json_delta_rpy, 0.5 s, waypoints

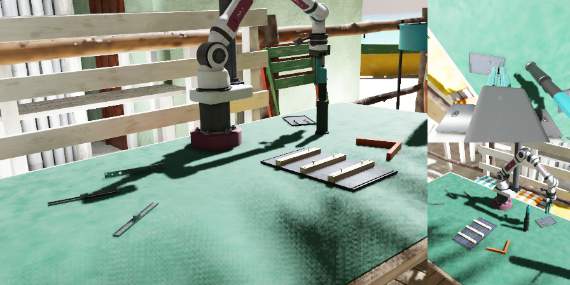R 53 439 157, -2 1 -100, 89 -46 -2, 6. Camera 1165 -851 396, -78 56 -26, 60 80 -5

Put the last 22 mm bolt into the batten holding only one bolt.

{"arm": {"position": {"x": 139.1, "y": -73.1, "z": 118.7}, "rotation": {"roll": -20.1, "pitch": 0.8, "yaw": 12.4}, "grip": 0.00}}
